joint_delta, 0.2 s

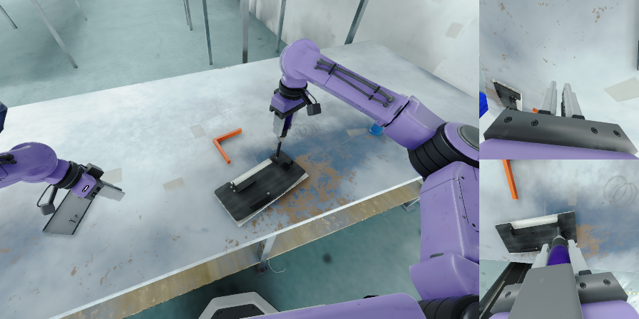R joints 91 40 98 83 -49 -121 54, 577 -205 195, 1 1 -100, 50 -86 0, 37. L joints 140 56 12 104 -22 -52 -33, 482 308 81, 7 -44 -90, 75 62 -24, 14. Torso joints 689. Base. Camera 126 -11 638, 61 -8 -79, -14 -99 0

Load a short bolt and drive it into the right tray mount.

R484506500503475523482464 L461525548439471407326498 B500500500
